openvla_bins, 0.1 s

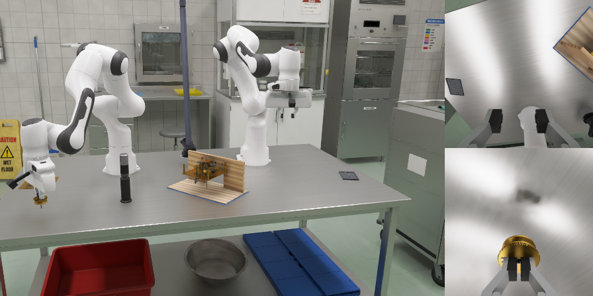R -683 174 1508, -2 97 26, -72 -19 67, 4. L 278 -141 1730, -1 97 26, -100 0 -2, 38. Camera 663, 2 -96 -26

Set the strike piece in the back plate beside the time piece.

129 126 127 128 127 128 13 128 128 128 128 128 128 121
